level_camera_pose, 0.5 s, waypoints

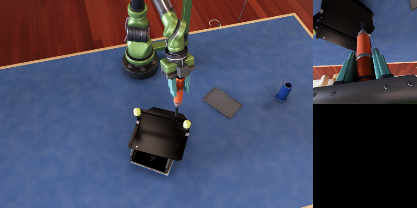R 77 794 610, 12 96 -26, 91 0 42, 35. Camera 1086, 0 82 57, 100 0 0
R519699403512596474591500542035

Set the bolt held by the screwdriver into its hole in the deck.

R520698402512596474591500542000
